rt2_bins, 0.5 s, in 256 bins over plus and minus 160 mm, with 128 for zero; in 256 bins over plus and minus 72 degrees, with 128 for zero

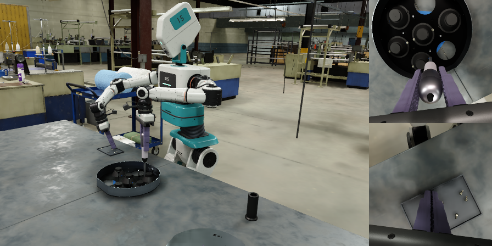R 428 -146 778, -32 11 -94, 31 95 0, 2. L 416 307 923, 1 1 -100, -10 -100 -1, 36. Base. Camera 932 1531 1409, -49 -83 -27, -86 50 3

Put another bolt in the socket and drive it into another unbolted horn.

0 128 129 136 127 128 129 255 128 128 138 128 128 128 254 128 128 128
